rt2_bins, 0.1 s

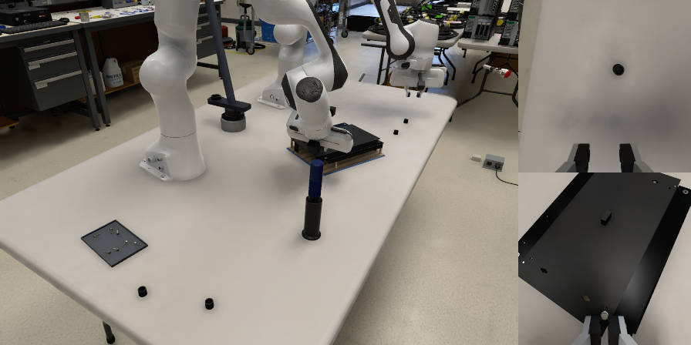R 436 -121 842, -6 55 -83, 100 4 -4, 6. L 571 483 862, 0 0 -100, -93 -37 0, 29. Camera 842 -1113 1375, -47 72 -51, 84 54 -1

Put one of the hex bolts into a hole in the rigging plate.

0 128 129 126 128 128 128 254 128 128 128 128 128 128 164
